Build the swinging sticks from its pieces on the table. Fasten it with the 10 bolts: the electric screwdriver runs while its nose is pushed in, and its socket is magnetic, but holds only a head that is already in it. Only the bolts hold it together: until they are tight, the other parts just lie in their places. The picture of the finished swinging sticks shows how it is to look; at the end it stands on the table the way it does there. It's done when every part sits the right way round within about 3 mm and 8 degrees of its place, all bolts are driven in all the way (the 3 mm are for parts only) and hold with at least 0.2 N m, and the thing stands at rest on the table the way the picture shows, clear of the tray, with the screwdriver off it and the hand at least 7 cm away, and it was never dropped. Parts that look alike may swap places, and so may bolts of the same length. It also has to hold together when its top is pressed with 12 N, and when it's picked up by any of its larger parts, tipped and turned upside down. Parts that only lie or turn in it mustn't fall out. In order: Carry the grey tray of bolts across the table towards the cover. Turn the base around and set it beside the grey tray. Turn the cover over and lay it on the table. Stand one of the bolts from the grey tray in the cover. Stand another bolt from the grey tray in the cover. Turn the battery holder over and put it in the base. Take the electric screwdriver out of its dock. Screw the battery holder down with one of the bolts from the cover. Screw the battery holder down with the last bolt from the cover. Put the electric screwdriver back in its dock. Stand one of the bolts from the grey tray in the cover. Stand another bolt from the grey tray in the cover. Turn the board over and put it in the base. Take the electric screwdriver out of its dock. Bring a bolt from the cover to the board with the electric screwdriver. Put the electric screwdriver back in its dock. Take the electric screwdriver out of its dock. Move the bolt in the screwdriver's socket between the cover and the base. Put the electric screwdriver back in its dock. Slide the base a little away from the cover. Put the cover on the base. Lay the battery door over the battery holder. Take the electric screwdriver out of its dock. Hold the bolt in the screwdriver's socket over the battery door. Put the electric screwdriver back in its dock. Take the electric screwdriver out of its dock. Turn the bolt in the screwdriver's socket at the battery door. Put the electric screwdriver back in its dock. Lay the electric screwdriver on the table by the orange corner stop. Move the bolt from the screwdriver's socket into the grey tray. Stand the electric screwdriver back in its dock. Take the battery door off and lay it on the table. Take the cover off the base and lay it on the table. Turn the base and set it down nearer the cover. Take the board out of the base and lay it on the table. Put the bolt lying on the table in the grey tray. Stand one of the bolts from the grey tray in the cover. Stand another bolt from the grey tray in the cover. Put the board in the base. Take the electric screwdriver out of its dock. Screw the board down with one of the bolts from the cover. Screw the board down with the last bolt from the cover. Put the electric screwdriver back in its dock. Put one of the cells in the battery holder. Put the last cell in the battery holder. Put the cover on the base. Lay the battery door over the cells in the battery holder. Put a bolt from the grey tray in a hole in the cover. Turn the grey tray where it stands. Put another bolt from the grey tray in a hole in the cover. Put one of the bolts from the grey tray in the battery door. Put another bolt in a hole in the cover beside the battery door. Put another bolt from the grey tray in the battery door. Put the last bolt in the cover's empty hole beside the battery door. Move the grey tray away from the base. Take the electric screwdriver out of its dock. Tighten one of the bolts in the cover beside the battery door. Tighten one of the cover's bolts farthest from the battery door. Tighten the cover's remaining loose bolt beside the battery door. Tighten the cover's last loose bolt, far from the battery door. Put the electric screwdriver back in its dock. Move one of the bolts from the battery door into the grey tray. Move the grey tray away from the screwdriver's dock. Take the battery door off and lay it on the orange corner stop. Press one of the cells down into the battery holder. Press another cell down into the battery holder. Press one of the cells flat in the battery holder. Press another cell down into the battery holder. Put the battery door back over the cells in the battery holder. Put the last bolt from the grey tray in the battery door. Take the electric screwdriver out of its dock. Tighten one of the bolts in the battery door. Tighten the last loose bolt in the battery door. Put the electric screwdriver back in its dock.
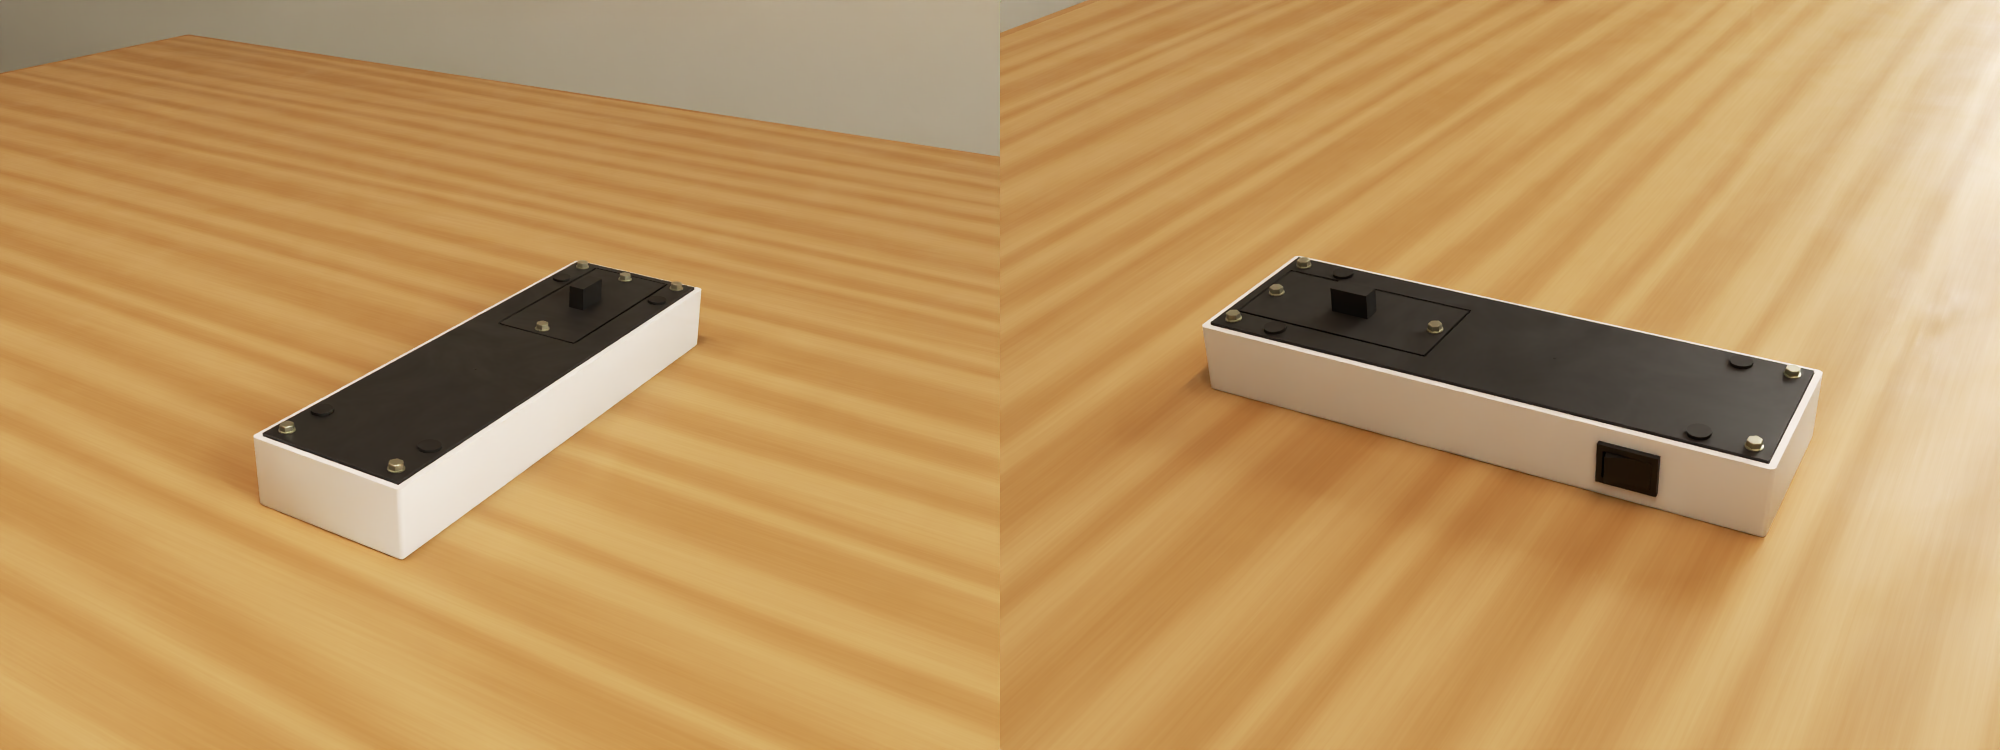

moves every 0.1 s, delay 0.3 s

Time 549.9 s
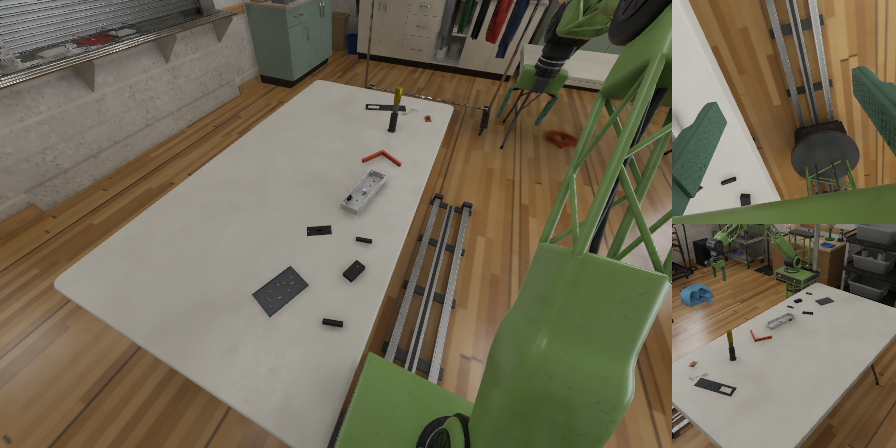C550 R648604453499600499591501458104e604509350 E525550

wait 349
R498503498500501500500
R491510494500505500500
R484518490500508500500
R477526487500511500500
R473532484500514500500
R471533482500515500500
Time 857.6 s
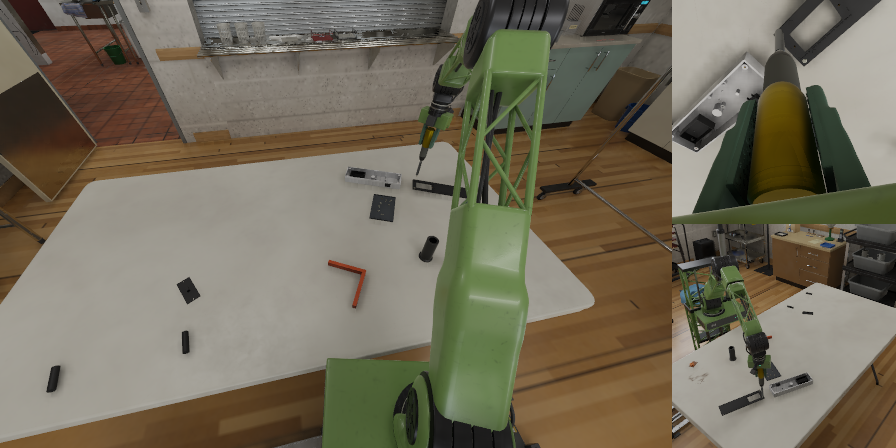C548 R590642486489599488577501436035e576524392 E502548

hold
hold
hold
hold
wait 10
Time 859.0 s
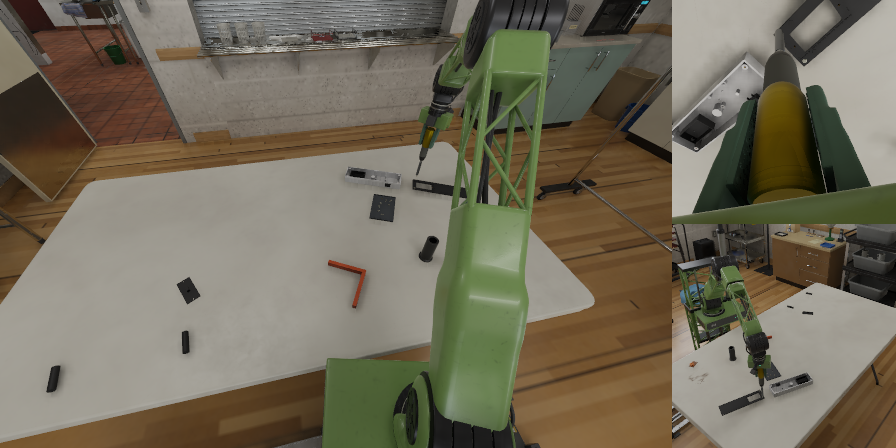C548 R590642486489599488577501436035e576524392 E502548

hold
hold
hold
hold
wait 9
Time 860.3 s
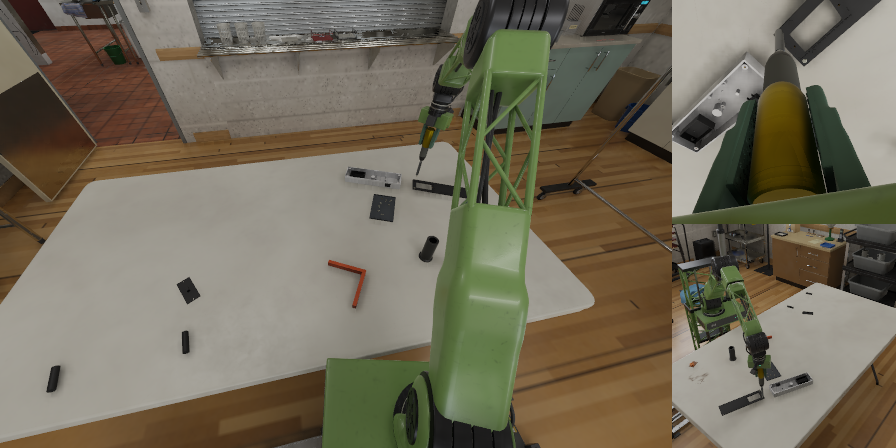C548 R590642486489599488577501436035e576524392 E502548

hold
hold
hold
hold
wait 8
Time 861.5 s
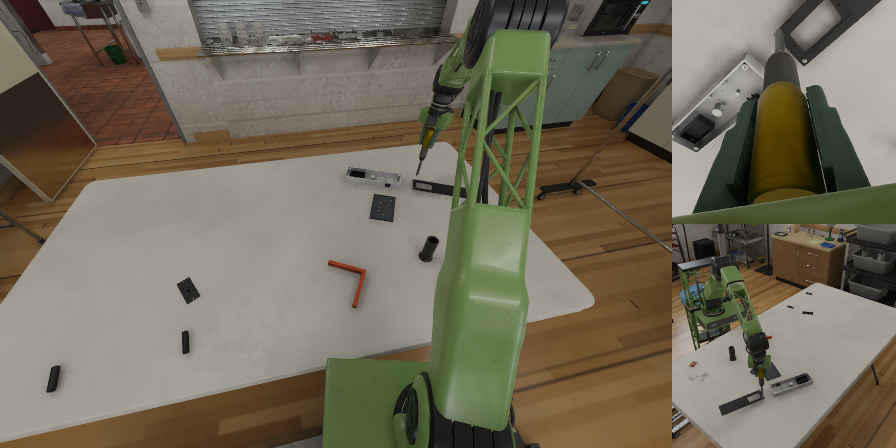C548 R590642486489599488577501436035e576524392 E502548

hold
hold
hold
hold
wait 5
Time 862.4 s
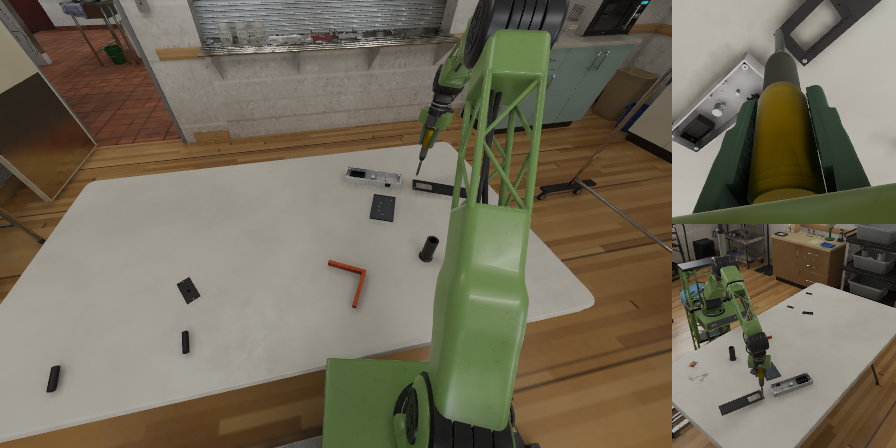C548 R590642486489599488577501436035e576524392 E502548

hold
hold
hold
hold
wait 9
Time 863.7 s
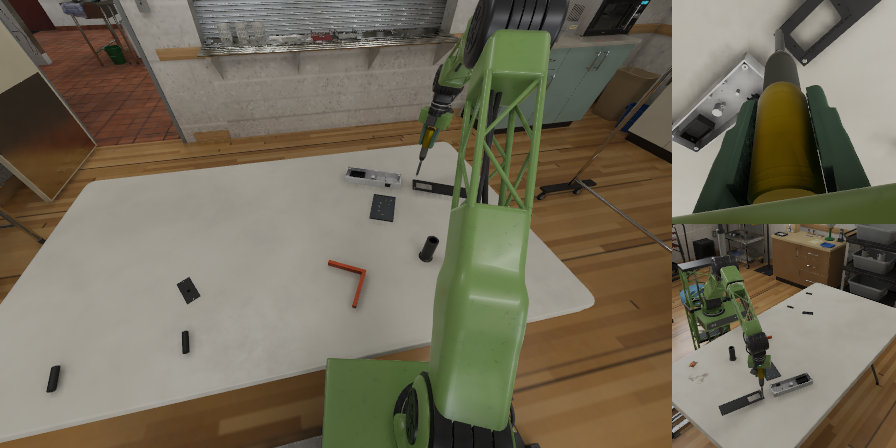C548 R590642486489599488577501436035e576524392 E502548

hold
hold
hold
hold
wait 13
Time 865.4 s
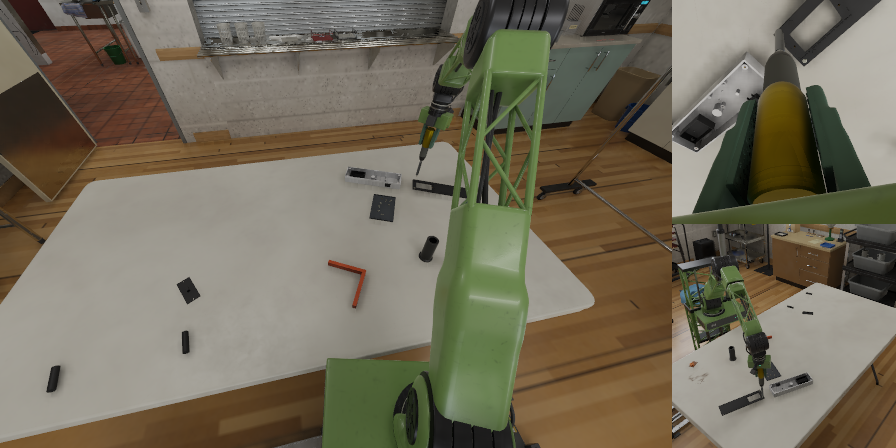C548 R590642486489599488577501436035e576524392 E502548

hold
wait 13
R495496501500497500500
R485491502501493500500
R473486503501489500500
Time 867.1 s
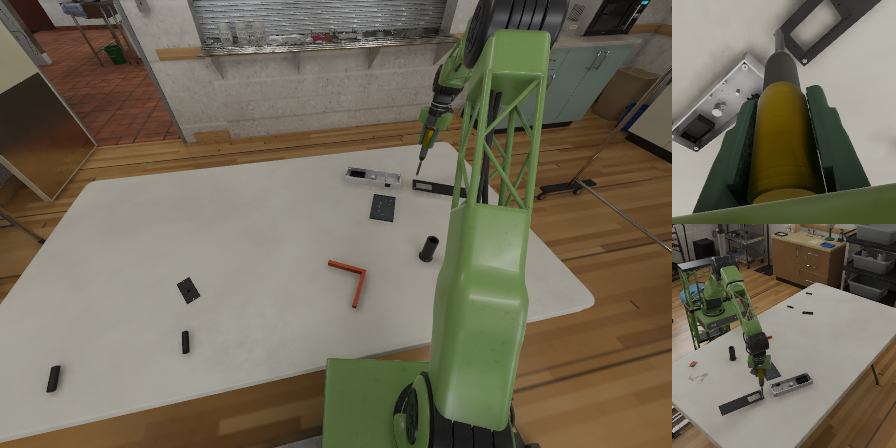C548 R590642486489599488577501436035e576524392 E502548

R463482504501485499500
R458485505500482499500
R454489505500481500500
R453494506501480500500
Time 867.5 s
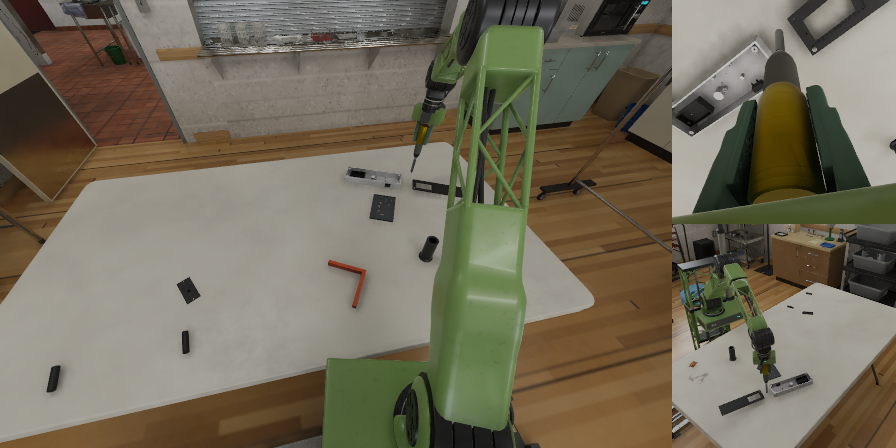C548 R581637487491599488585501447035e571523392 E502548

R451496506500479500500
R450497507500479500500
R451499507500479500500
R452501505500479500500
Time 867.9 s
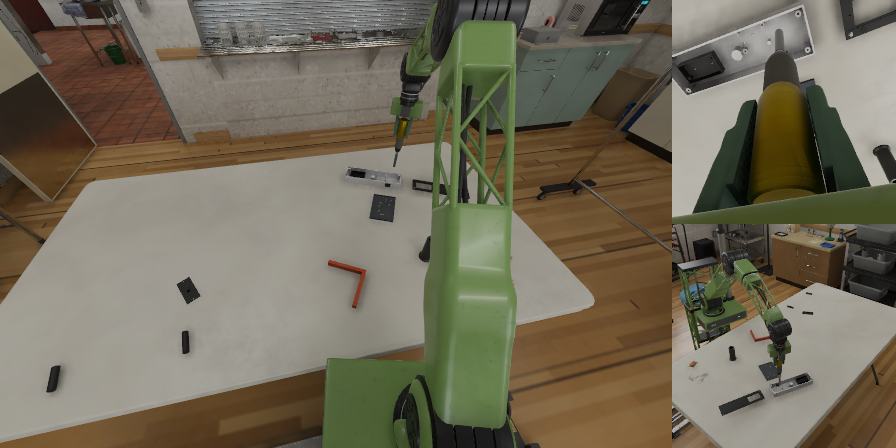C548 R561633489496599487597501475035e559521392 E502548

R452506506499479500500
R454509506499481500500
R460511505499483500500
R469510503500486500500
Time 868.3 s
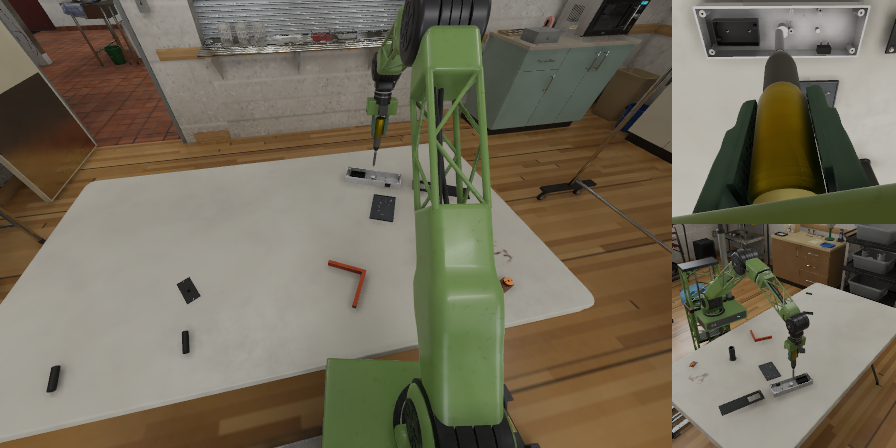C548 R539634492501599486600500508035e545523394 E502548

R479509503500491501500
R488504502500495501500
R494501502500497500500
hold
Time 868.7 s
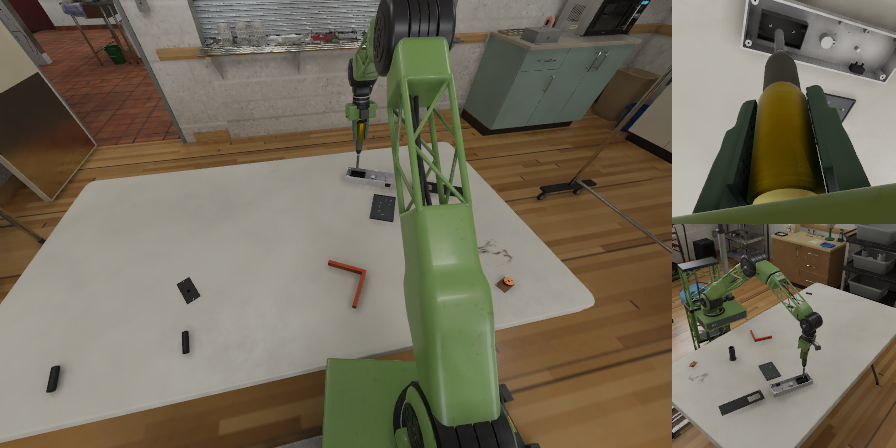C548 R523639493505599486595500531035e534528397 E502548

hold
hold
hold
hold
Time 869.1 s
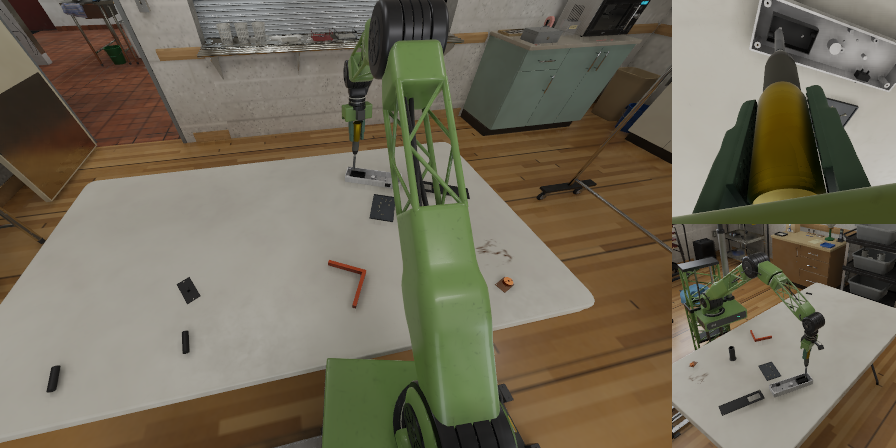C548 R520640494505599486594500535035e531529398 E502548

hold
hold
hold
hold
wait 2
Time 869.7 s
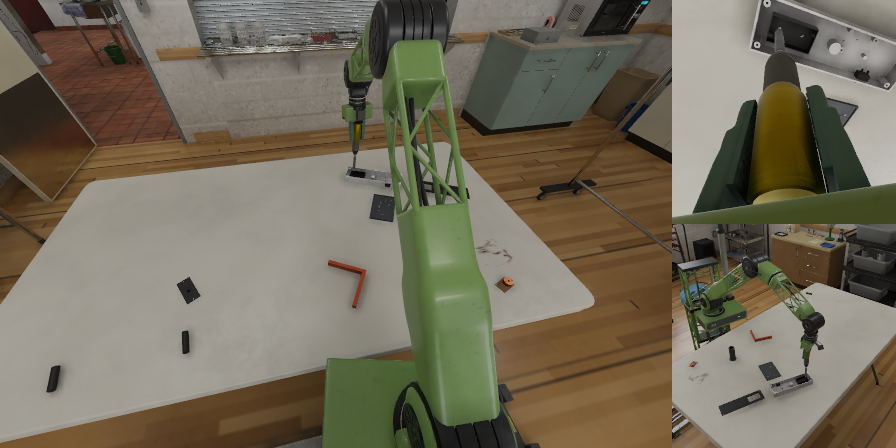C548 R520640494505599486594500535035e531529398 E502548

hold
hold
hold
hold
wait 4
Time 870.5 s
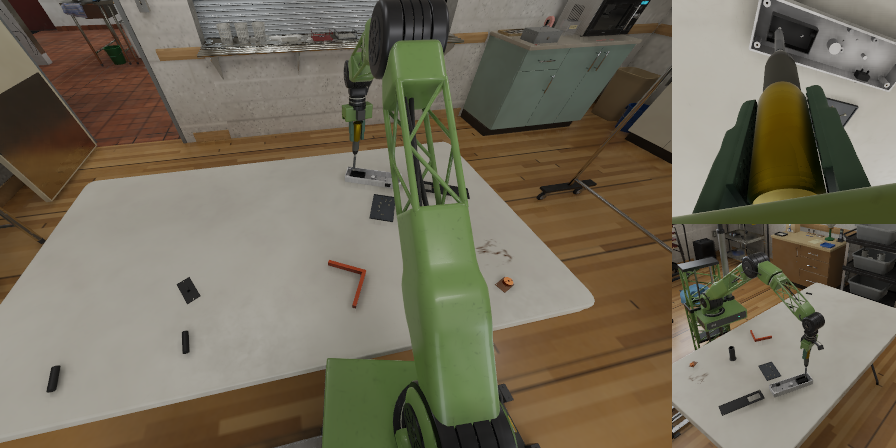C548 R520640494505599486594500535035e531529398 E502548

hold
hold
hold
hold
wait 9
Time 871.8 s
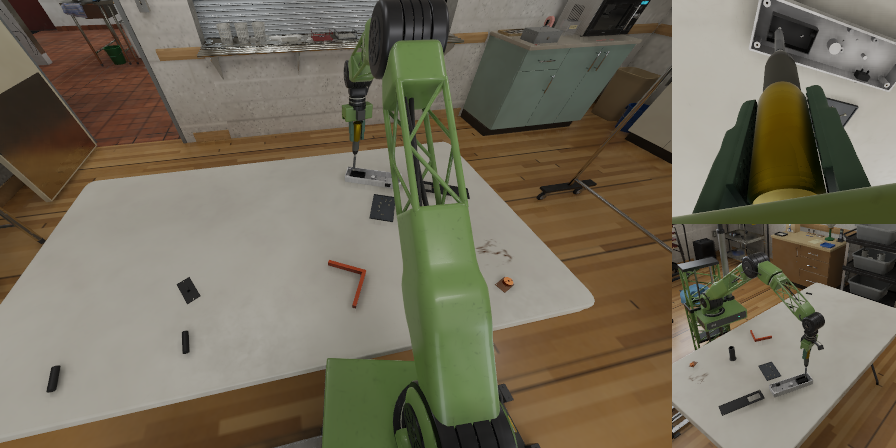C548 R520640494505599486594500535035e531529398 E502548

hold
hold
hold
hold
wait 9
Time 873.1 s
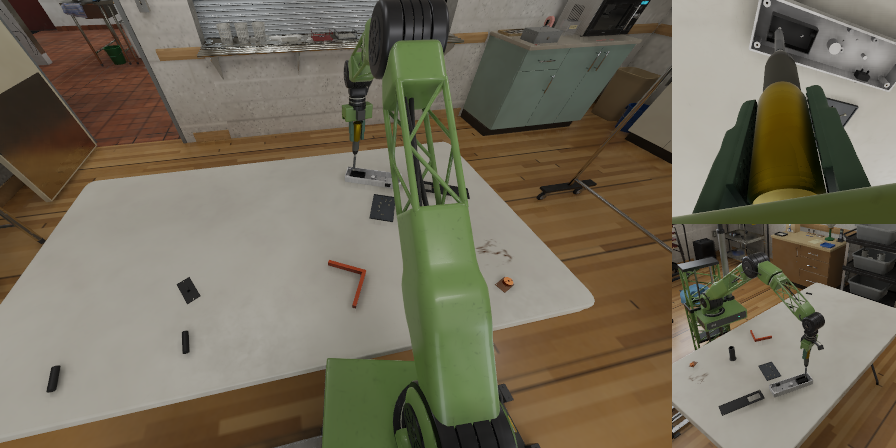C548 R520640494505599486594500535035e531529398 E502548

hold
hold
hold
hold
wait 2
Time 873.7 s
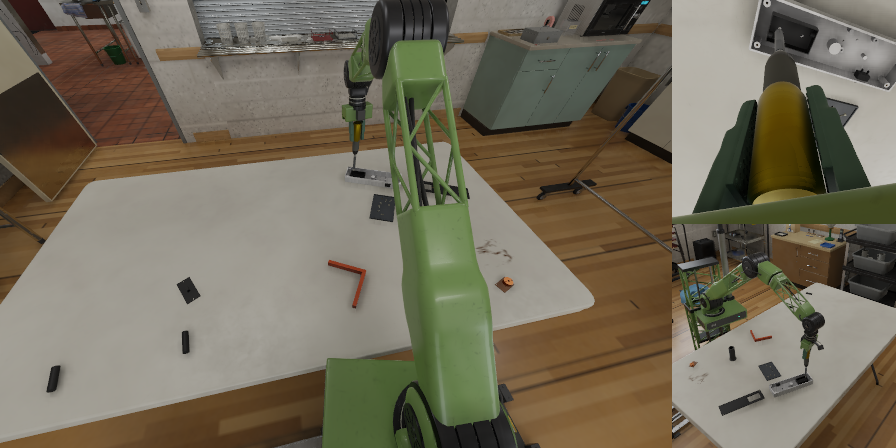C548 R520640494505599486594500535035e531529398 E502548

hold
hold
hold
hold
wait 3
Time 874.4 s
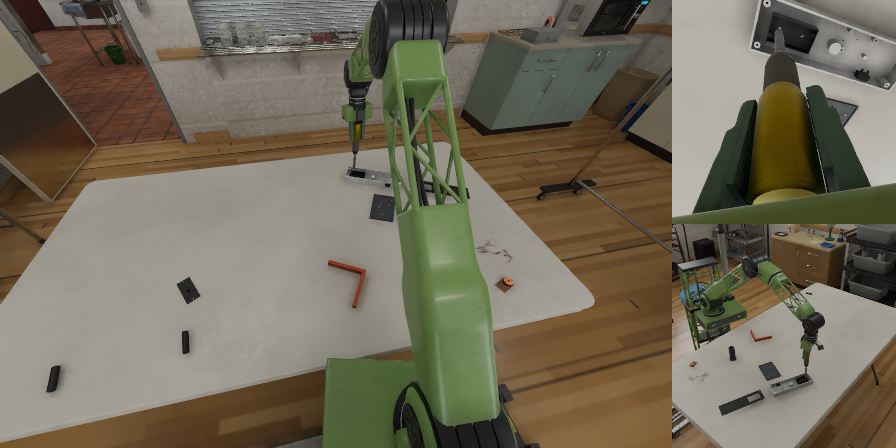C548 R520640494505599486594500535035e531529398 E502548

hold
hold
hold
hold
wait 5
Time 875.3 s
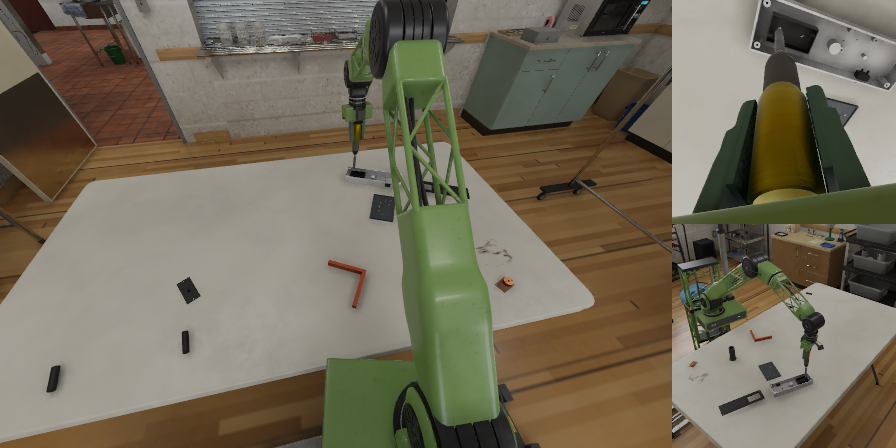C548 R520640494505599486594500535035e531529398 E502548

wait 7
R501505499
R502512497
R501514497
R501509499
R500505499
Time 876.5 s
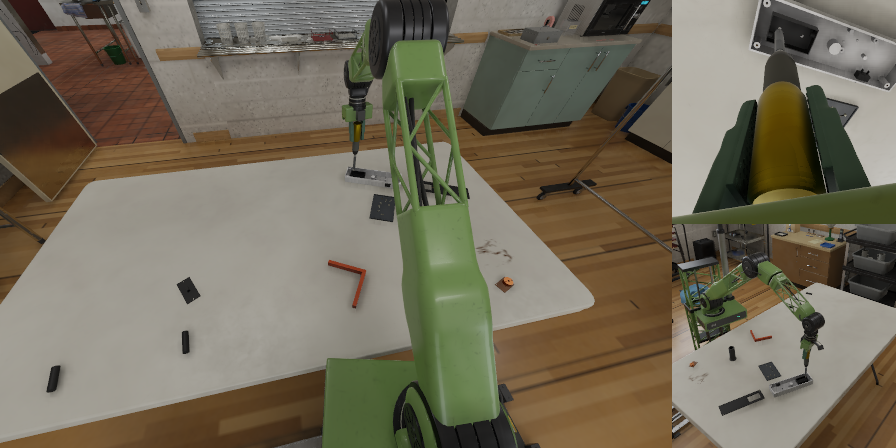C548 R520641494505599486594500535035e531530398 E502548

R500502500
hold
R500499500
hold
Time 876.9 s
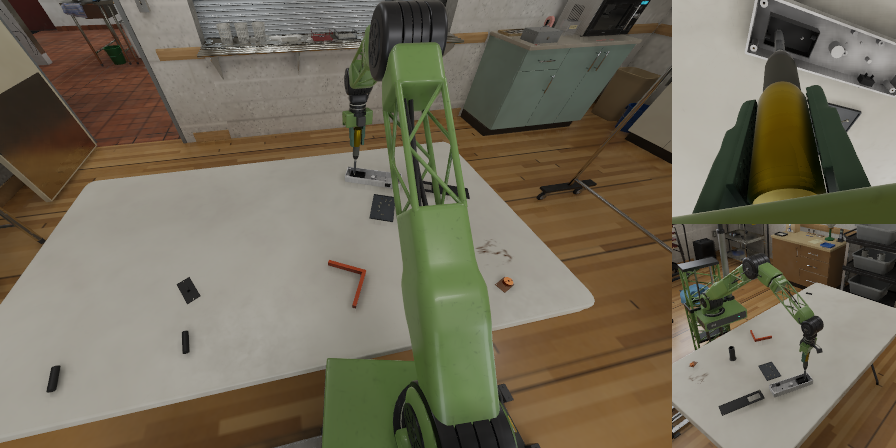C548 R521646493505599486594500535035e531531399 E502548

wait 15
R500500500
R500502500
R500504501
R500504500
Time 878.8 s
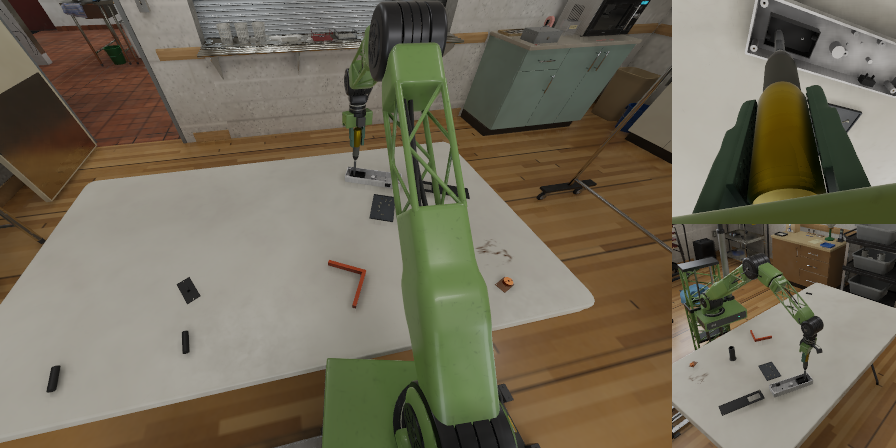C548 R521646493505599486594500535035e531531399 E502548

R500502500
R500500500
R500502500
R500502499
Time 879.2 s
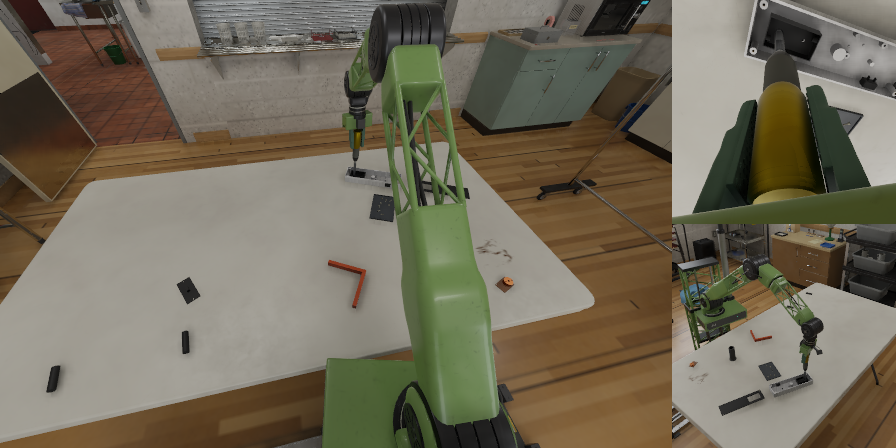C548 R521648493505599486594500535035e531532400 E502548

R500504499
R499505500
hold
R498504500
